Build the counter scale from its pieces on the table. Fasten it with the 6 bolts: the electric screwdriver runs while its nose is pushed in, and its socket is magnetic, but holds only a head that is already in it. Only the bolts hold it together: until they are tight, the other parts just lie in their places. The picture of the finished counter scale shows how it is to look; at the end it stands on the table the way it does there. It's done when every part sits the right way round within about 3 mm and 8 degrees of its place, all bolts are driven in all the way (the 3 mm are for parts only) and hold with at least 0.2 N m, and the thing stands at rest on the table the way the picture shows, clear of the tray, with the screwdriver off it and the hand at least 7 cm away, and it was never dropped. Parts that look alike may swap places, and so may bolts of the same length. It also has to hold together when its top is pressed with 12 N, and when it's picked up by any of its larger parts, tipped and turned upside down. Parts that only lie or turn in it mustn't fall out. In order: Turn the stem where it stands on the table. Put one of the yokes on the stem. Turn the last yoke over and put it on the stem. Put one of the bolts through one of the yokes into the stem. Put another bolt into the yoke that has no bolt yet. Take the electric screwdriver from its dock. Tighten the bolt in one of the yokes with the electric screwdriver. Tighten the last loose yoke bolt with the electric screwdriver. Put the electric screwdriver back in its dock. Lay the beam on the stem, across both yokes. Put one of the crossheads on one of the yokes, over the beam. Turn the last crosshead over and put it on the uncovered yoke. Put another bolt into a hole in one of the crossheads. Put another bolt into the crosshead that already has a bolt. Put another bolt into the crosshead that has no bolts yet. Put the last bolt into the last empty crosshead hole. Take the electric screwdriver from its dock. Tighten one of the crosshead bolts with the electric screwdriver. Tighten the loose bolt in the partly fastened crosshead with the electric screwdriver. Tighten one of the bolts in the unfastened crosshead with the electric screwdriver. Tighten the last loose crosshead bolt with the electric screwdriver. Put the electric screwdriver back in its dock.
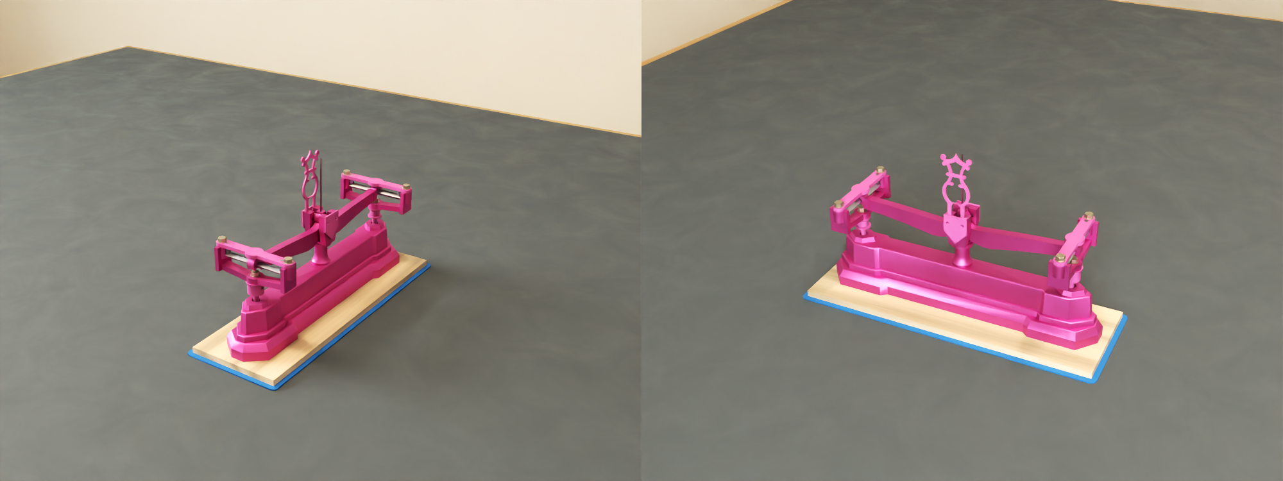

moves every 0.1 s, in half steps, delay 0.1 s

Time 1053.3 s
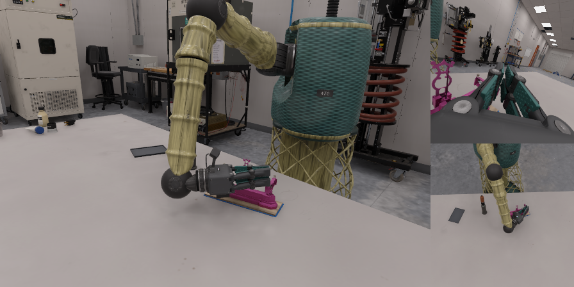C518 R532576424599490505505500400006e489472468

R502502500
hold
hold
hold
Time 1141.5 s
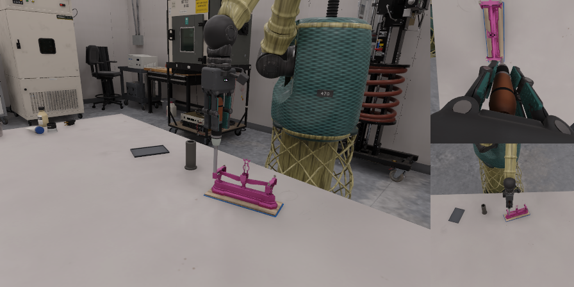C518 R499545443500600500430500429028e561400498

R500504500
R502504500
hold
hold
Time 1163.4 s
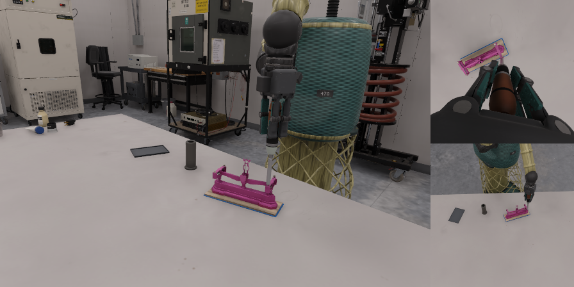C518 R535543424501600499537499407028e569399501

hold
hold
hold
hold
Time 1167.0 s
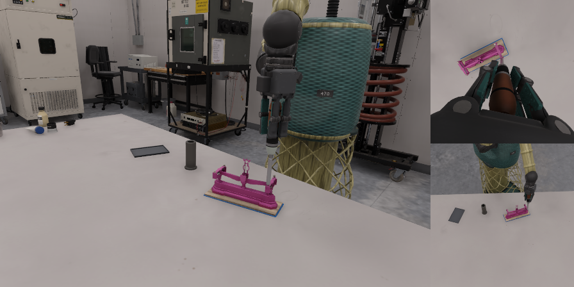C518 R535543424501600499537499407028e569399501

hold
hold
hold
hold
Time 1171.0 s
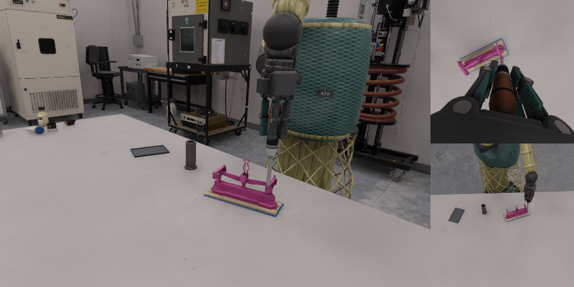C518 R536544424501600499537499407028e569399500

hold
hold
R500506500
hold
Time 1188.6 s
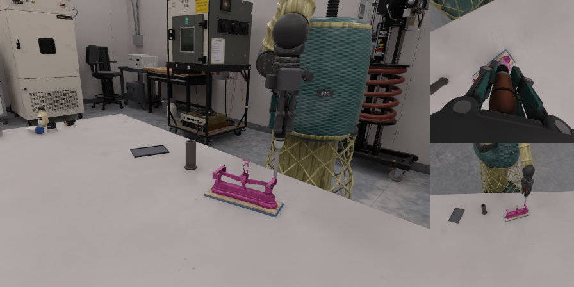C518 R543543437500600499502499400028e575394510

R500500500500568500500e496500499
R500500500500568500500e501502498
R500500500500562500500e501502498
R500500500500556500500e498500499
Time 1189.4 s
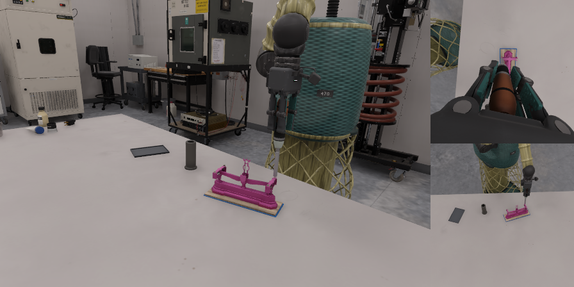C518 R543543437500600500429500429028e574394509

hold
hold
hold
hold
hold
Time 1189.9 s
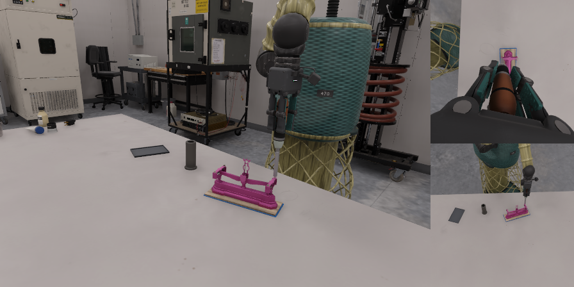C518 R543543437500600500429500430028e574394509

hold
hold
hold
hold
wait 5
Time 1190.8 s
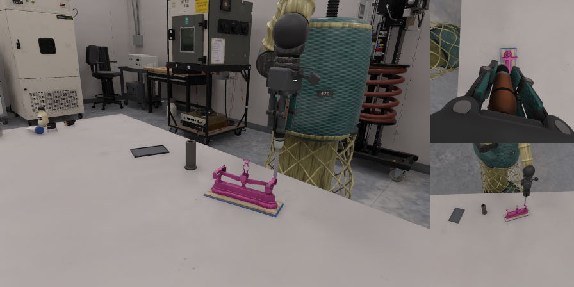C518 R543543437500600500429500430028e574394509

hold
hold
hold
hold
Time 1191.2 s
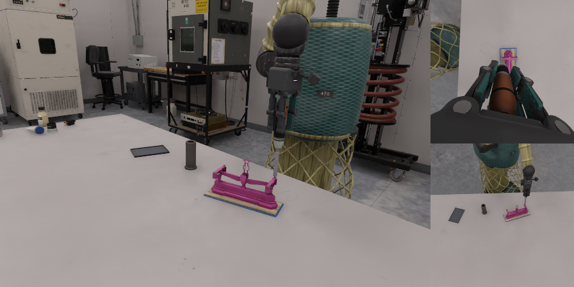C518 R543543437500600500429500430028e574394509

hold
hold
hold
hold
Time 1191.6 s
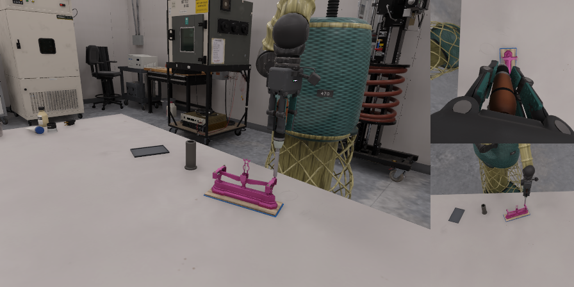C518 R543543437500600500429500430028e574394509

hold
hold
hold
hold
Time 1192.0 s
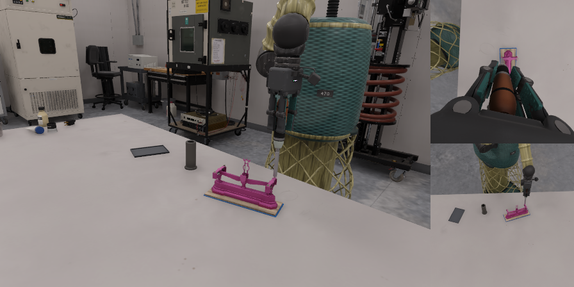C518 R543543437500600500429500430028e574394509

hold
hold
hold
hold
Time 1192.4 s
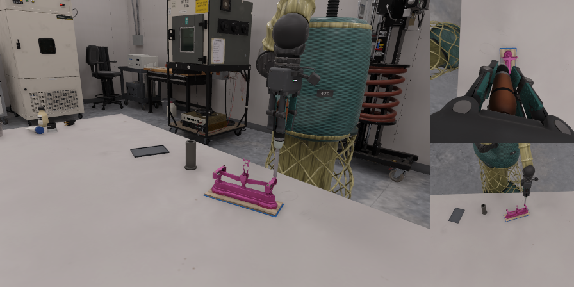C518 R543543437500600500429500430028e574394509

hold
hold
hold
hold
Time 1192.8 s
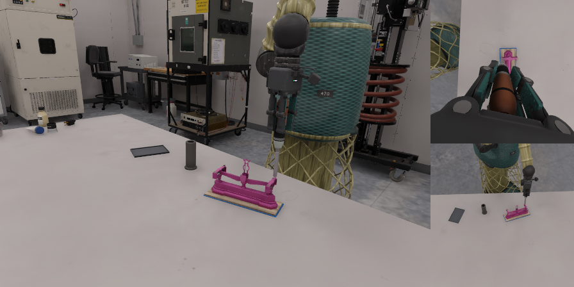C518 R543543437500600500429500430028e574394509

hold
hold
hold
hold
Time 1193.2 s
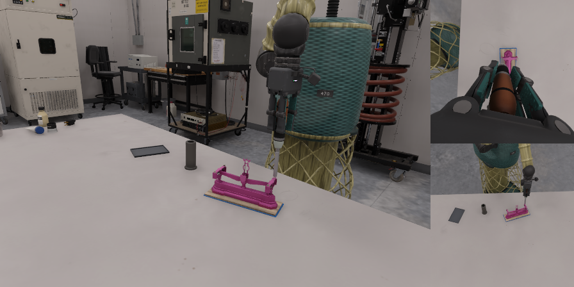C518 R543543437500600500429500430028e574394509

hold
hold
hold
hold
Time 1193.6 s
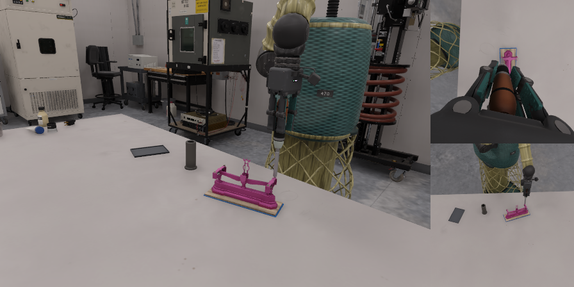C518 R543543437500600500429500430028e574394509

hold
hold
hold
hold
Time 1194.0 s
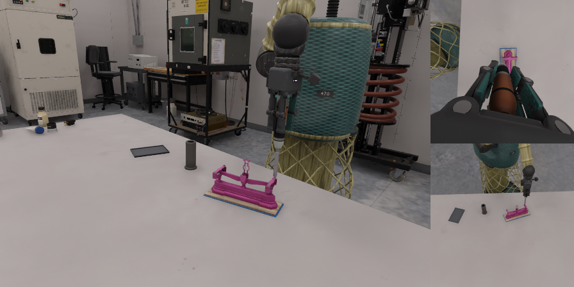C518 R543543437500600500429500430028e574395509

hold
hold
hold
hold
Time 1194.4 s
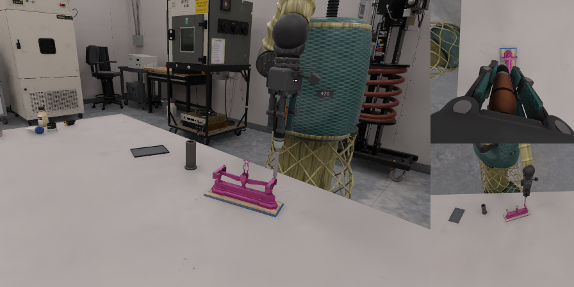C518 R543543437500600500429500430028e574395509

hold
hold
hold
hold
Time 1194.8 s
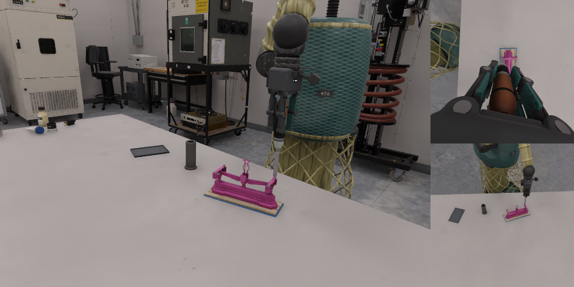C518 R543543437500600500429500430028e575395509

hold
hold
hold
hold
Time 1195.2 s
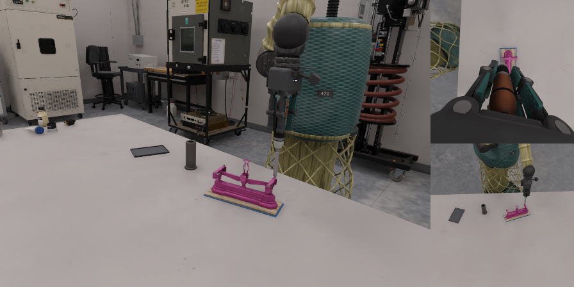C518 R543543437500600500429500430028e574395509

hold
hold
hold
hold
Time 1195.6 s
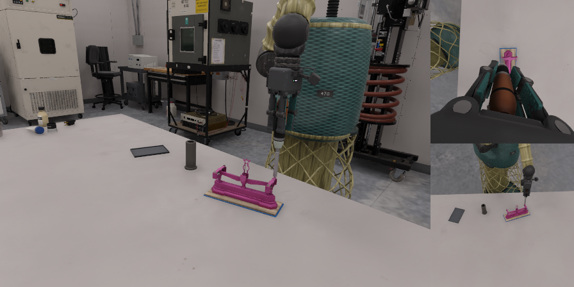C518 R543543437500600500429500430028e574395509

hold
hold
hold
hold
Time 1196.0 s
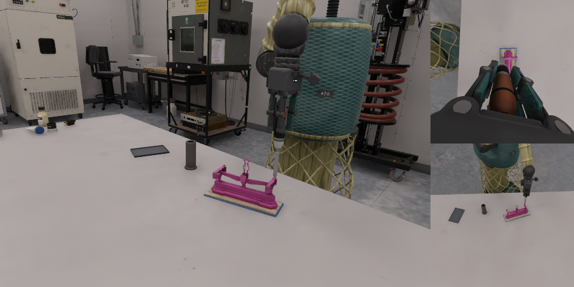C518 R543543437500600500429500430028e574395509

hold
hold
hold
hold
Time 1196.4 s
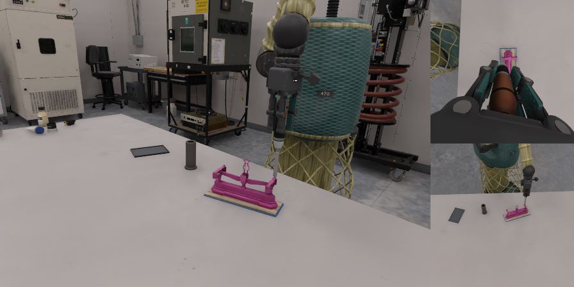C518 R543543437500600500429500430028e574395509

hold
hold
hold
R500502500
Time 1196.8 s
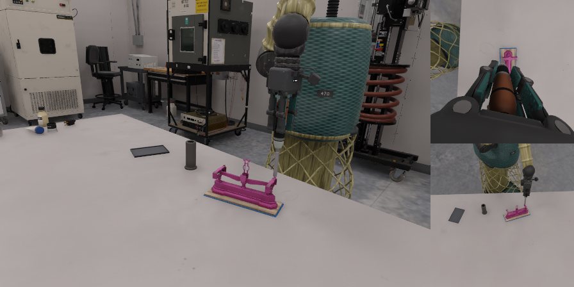C518 R543543437500600500429500430028e574395509

R500504500
R500506500
R500506500
R500506500
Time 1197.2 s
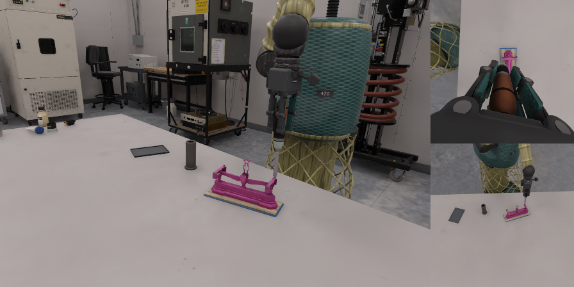C518 R542544437500600500429500430028e574395509

R500508500
hold
hold
R500506500
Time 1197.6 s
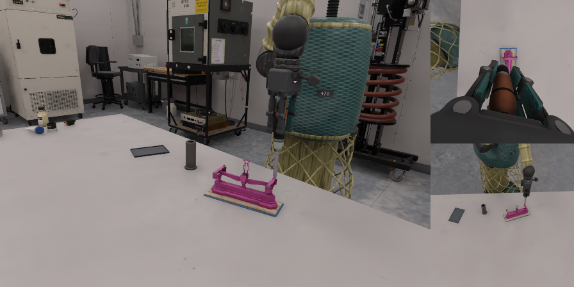C518 R542544437500600500429500430028e574395508

hold
hold
hold
hold
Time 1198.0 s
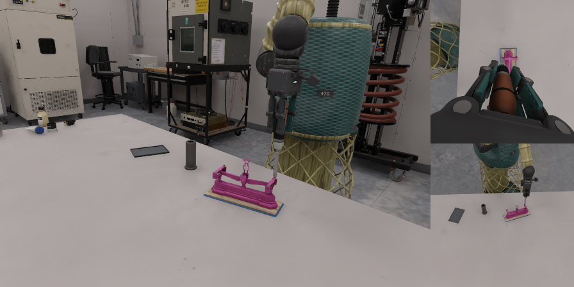C518 R542544437500600500429500430028e574395508

R500506502
hold
hold
hold
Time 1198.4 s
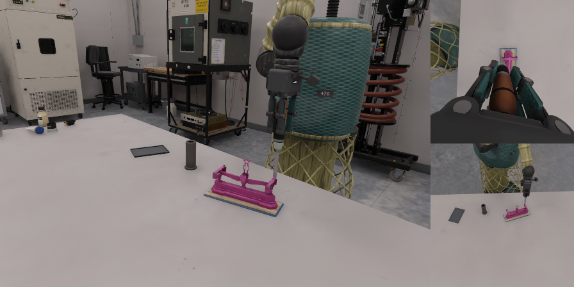C518 R542544437500600499429500430028e574395509

hold
hold
hold
R500506500
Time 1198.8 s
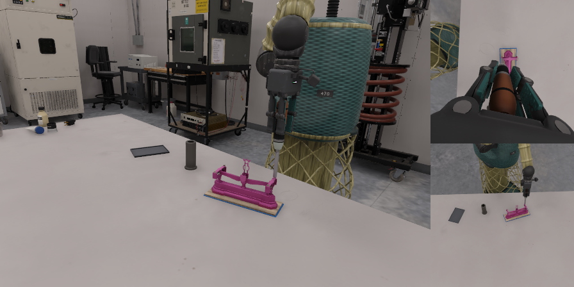C518 R542544437500600500429500430028e574395509

hold
hold
R500506502
hold
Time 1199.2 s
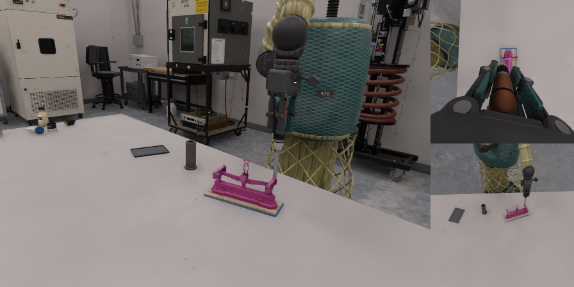C518 R542544437500600500429500430028e574395508

R500506502
hold
Re495504495
R500508502
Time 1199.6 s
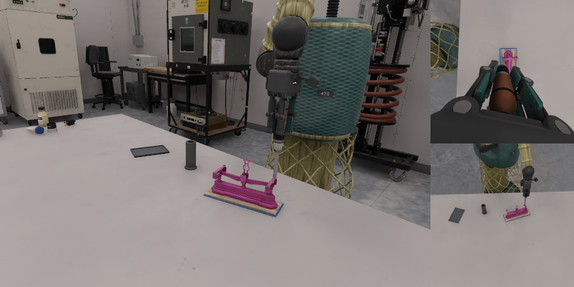C518 R542545437500600499429499430028e573395509

hold
R500506500
hold
hold
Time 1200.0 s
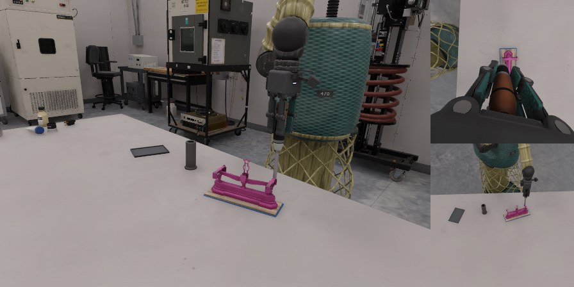C518 R542545437500600499429499430028e573395508

hold
hold
hold
hold
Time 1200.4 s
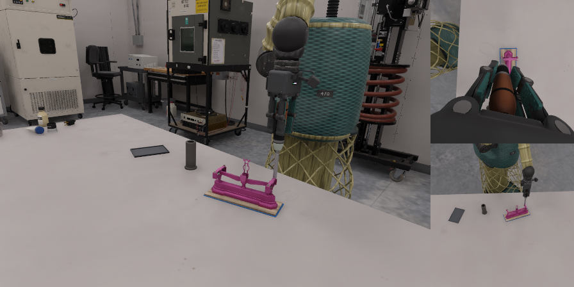C518 R542545437500600500429500429028e573395508

hold
hold
hold
R500506500
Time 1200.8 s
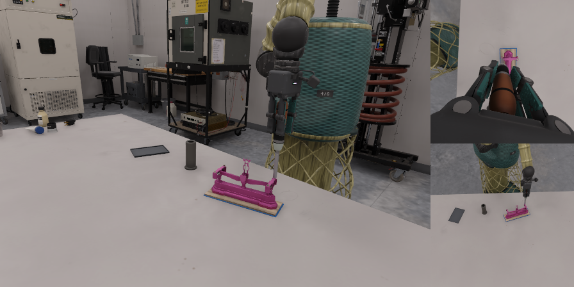C518 R542545437500600500429500430028e573395508

hold
hold
hold
hold
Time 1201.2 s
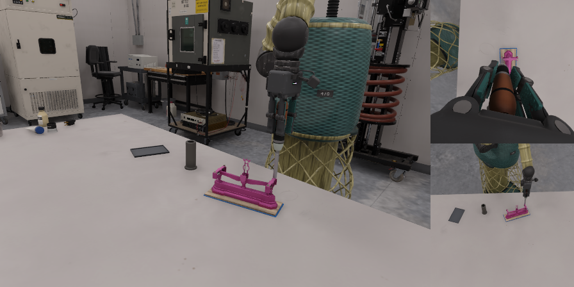C518 R542545437500600500429500430028e573395508

hold
hold
hold
hold
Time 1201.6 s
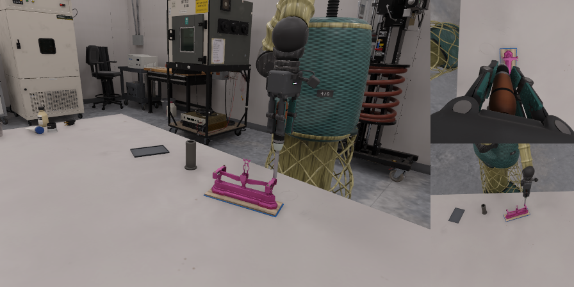C518 R542545437500600500429500430028e573395508

hold
hold
hold
hold
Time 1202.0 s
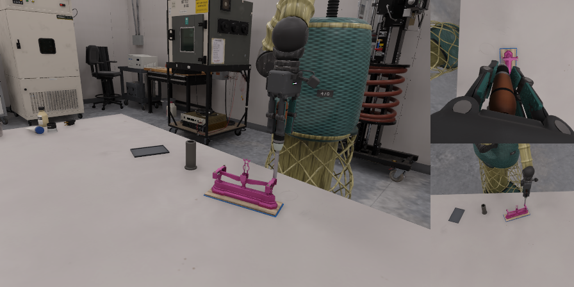C518 R542545437500600500429500430028e573395508

hold
hold
hold
hold
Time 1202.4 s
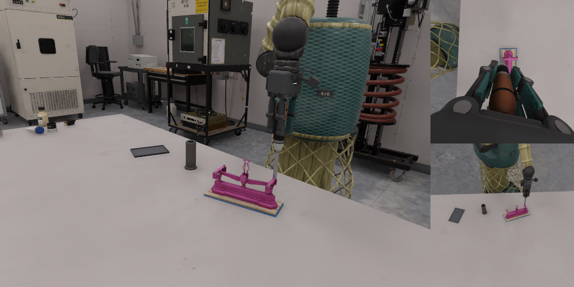C518 R542545437500600500429500430028e573395508

hold
hold
hold
hold
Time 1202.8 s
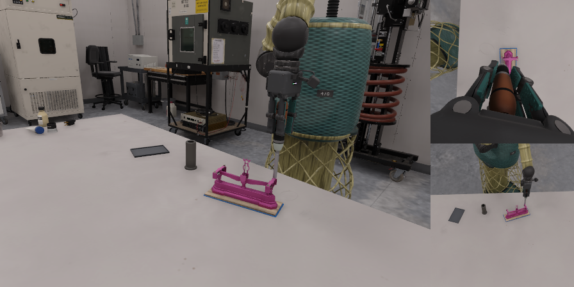C518 R542545437500600500429500430028e573395508

hold
hold
hold
hold
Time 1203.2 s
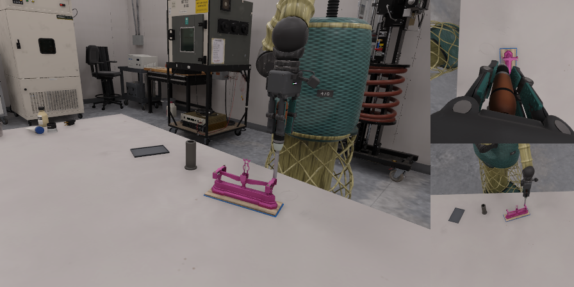C518 R542545437500600500429500430028e573395508

hold
hold
hold
hold
